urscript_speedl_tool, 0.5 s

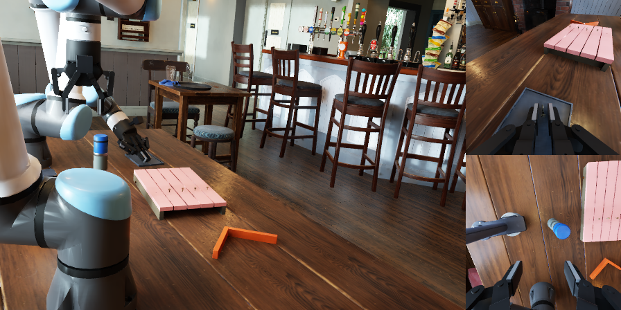R -330 196 1012, 0 100 0, 93 0 36, 64. L -278 453 1523, 68 56 -48, -57 0 -82, 13. Camera 1239, 3 27 96, 100 -10 0

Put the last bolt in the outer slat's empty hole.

speedl(in_tool([0.000, 0.000, 0.000, 0.00, 0.00, 0.00]), a=5) # right
rq_move(63) # right
speedl(in_tool([-0.002, 0.000, 0.001, 0.00, 0.00, 0.00]), a=5) # left
rq_move(254) # left
